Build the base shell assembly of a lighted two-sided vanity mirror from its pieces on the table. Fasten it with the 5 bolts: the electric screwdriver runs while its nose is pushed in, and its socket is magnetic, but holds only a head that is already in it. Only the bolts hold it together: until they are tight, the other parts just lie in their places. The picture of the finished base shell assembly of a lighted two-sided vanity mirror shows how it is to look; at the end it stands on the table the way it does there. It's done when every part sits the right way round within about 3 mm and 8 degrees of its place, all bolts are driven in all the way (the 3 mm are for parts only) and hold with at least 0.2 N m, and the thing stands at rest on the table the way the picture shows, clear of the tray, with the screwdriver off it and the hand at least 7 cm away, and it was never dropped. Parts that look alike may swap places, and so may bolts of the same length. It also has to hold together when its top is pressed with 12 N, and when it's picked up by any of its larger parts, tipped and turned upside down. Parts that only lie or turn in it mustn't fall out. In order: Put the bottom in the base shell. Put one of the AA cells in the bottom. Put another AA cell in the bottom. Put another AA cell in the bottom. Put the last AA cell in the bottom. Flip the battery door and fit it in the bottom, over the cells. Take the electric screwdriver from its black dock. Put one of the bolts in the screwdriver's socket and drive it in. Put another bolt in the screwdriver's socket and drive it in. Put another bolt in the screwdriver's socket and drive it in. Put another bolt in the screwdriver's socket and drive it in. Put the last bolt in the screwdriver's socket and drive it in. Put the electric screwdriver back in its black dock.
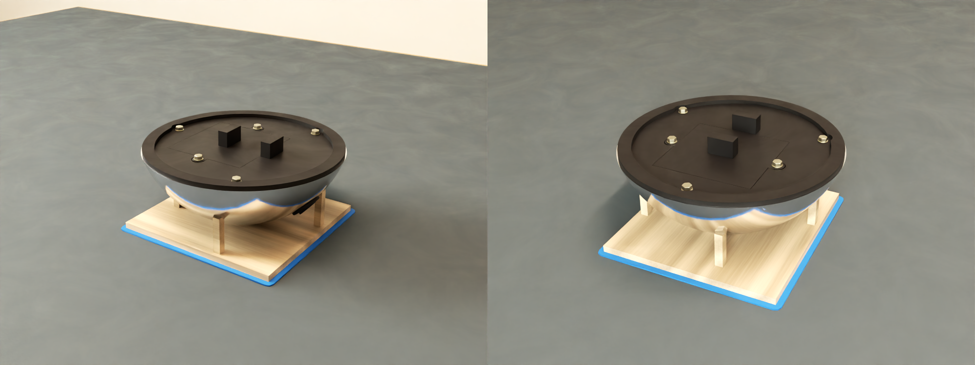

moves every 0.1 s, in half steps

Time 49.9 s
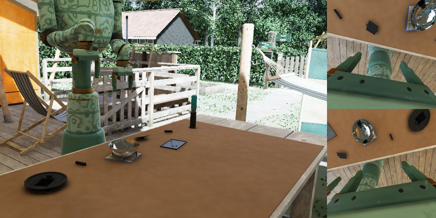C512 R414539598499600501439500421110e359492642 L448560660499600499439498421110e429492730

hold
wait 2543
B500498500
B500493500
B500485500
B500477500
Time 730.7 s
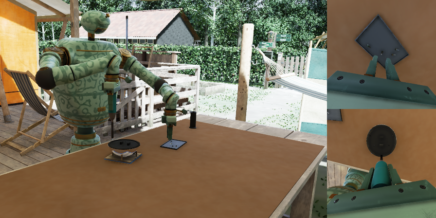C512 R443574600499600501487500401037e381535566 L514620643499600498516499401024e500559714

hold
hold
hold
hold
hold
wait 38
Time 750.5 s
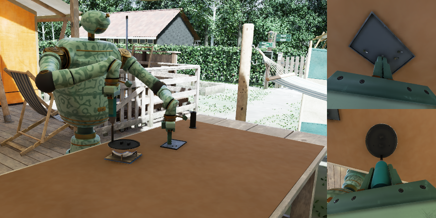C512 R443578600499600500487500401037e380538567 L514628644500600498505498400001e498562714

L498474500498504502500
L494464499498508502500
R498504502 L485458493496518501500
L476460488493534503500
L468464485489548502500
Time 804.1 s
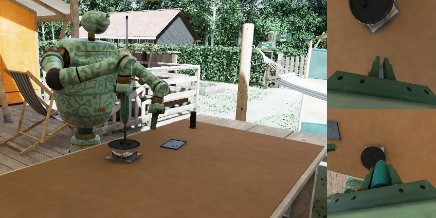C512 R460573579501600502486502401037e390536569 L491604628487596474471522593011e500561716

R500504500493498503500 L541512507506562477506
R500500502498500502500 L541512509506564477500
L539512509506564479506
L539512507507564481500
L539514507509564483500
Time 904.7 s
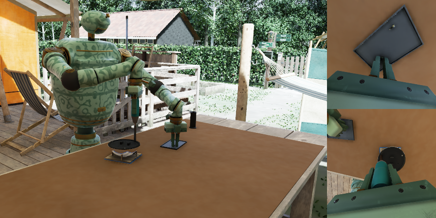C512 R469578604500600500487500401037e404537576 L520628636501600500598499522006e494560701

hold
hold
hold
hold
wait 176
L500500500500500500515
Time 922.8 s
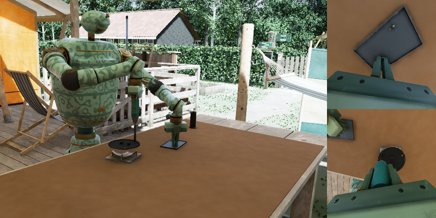C512 R469578604500600500487500401037e404537576 L520628636501600500598499522008e494560701

L500500500500500500505
hold
R500504500 L498492502
R500508500 L498482502
R500508500 L500468500
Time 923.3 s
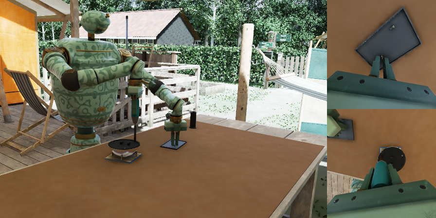C512 R469579604500600500487500401037e404537577 L520626636501600500598499522011e495559701

R500508500 L500456498500500500511
L500460498
L500474498500500500511
L502492498
L502504500
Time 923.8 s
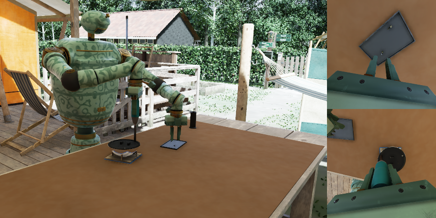C512 R469579604500600501487500401037e404537577 L520620635502600500598498522024e497557703

L500508500
R498506500
hold
hold
hold
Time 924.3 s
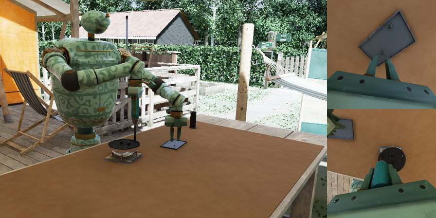C512 R469579604500600501487500401037e404538577 L520621635502600500598499522024e496557702

hold
hold
R500506502
hold
hold
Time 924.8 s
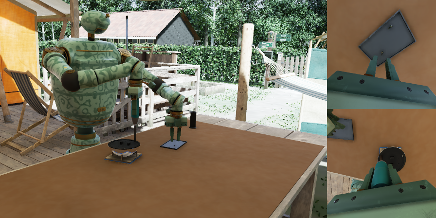C512 R469579604500600500487500401037e404538577 L520621635502600500598499522024e496557702

R498504500
hold
R498506498
hold
hold
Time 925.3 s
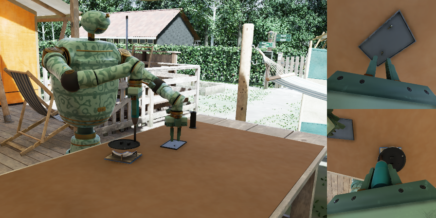C512 R469579604500600501487501401037e403538577 L520621635502600500598499522024e496557702

R500504502500500500490
R498504502500500500490
R500504502500500500490
R500506502500502500490
hold
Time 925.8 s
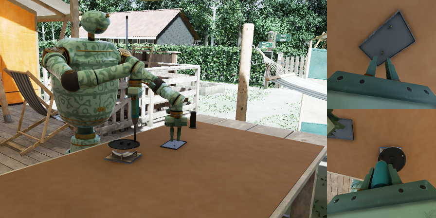C512 R469579604500600500487500401037e404538577 L520621635502600500598499522024e496557702

hold
hold
hold
hold
hold
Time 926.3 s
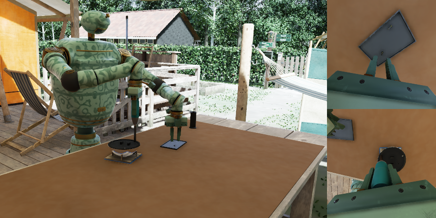C512 R469580604500600500487500401037e404538577 L520621635502600500598499522024e496557702

hold
hold
R500504500
hold
R500504500
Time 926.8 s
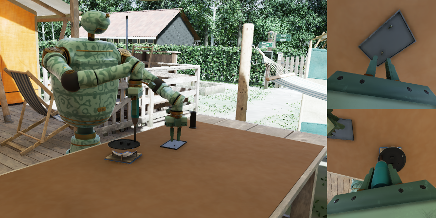C512 R469580604500600500487500401037e404538577 L520621635502600500598499522024e496557702

hold
hold
R500504500
hold
hold
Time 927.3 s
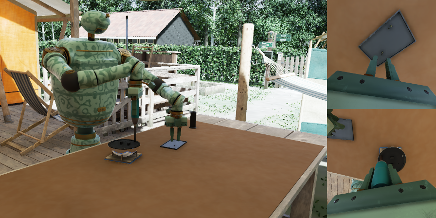C512 R469580604500600500487500401037e404538577 L520621635502600500598499522024e496557702

R498506500500500500500
hold
hold
R500504500
hold
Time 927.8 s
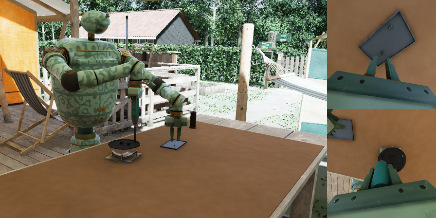C512 R469580604500600500487500401037e403538577 L520621635502600500598499522024e496557702

hold
hold
hold
hold
hold
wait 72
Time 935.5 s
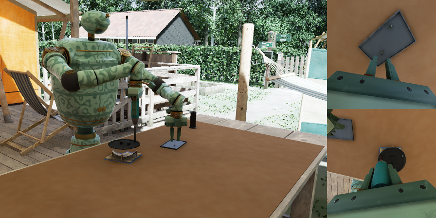C512 R469580604500600500487500401037e404538577 L520621635502600500598499522024e496557702

hold
hold
hold
hold
hold
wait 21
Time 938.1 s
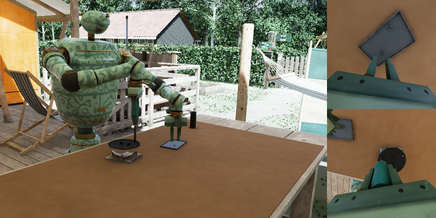C512 R469580604500600500487500401037e404538577 L520621635502600500598499522024e496557702

hold
hold
hold
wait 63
R498502502 L500502500500500500496
R498500502 L500508500
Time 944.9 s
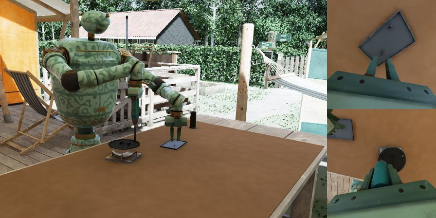C512 R469580604500600500487500401037e404538577 L520621635502600500598499522020e496557702

R498492500 L498518500500500500490
R498480500 L498526500
R496468497502500500500 L500528500
R491454494507500495500 L500522502
R484454487514500488500 L498518502
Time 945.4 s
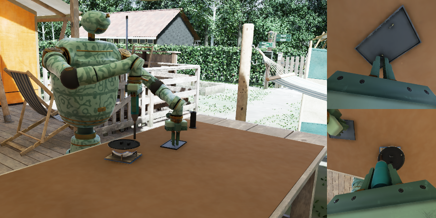C512 R469574604501600502487503401037e402534575 L521627635501600500598499522010e494559701

R473462479525500482500e440520472 L498512500
R466470474533500475500 L498506500
R460478471539500472500
R458484471541500470500 L498500502498500498490
R458492471542500468500
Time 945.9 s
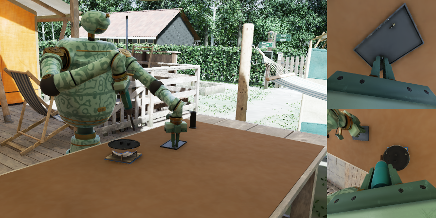C512 R460567597523592532491534407037e381543568 L520629635502600499598498522002e494560701

R460498473542500468500e404560506 L500500500500500500500
R462504475542500468500
R469508481539500470500
R478512486535500473500 L500500502
R487512492526500480500
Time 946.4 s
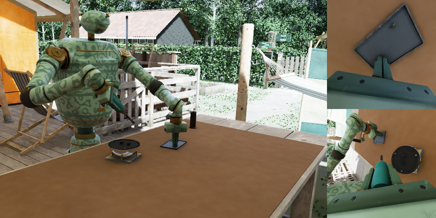C512 R452568592546565560506566425037e360557572 L520629635502600500598498522001e494560700

R494510499516500488500
R497506506507500495500
hold
hold
hold
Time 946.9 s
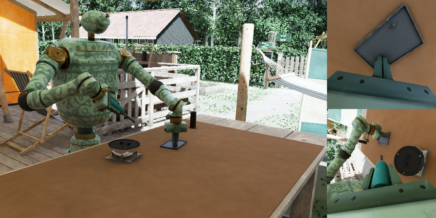C512 R451570592549558565509570430037e358560574 L520629635502600500598498522001e494560701

hold
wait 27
R497502504500502498500 L498496500
R494506511497504493500 L498488502
R489514520491508490500 L496474501500498500500
R481522529486510486500 L492460501500492502500
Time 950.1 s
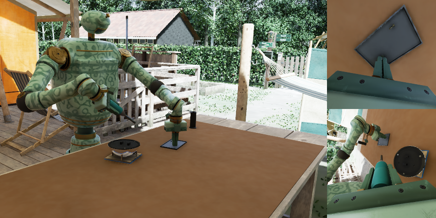C512 R450572594553559561509568427037e354563576 L520626635502600499597498522001e495559702

R480526533485510483500 L484454497497480506500
R484526534487510484500e457536539 L475458494496464510500
R491520527490508488500 L463464492496450512500
R495514517493504495500 L455470489495442515500
R498506510 L449472488495436517500
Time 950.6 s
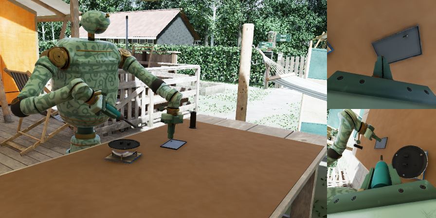C512 R447579601564558550510558419037e344570584 L512616633495600495584507554001e497559705

R499500504500500498500 L447472487497434520500
L449472490499434520500
L451474490501434520500
L449476490502436523500
L449478490502436525500
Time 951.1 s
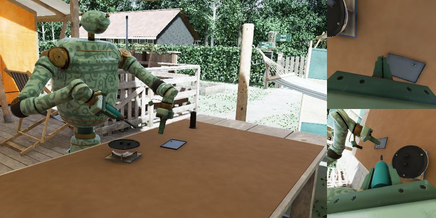C512 R447579601564558550511558419037e344570584 L499609630482598487537519591001e498560708

L449480490504436525500
L447482489506436525500
L447482489508438528500
L449482488510440528500
L453486488512442528500
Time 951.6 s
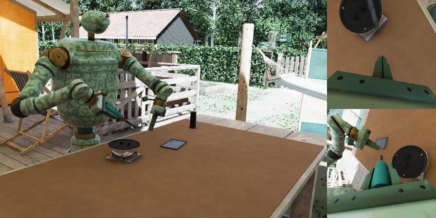C512 R447579601564558550511558419037e344570584 L485604626470593479477515596001e498561711

L453488488512444528500
L455496489510450526500
L462506488507464519500
L471514489504478513500
L483514491501490506500
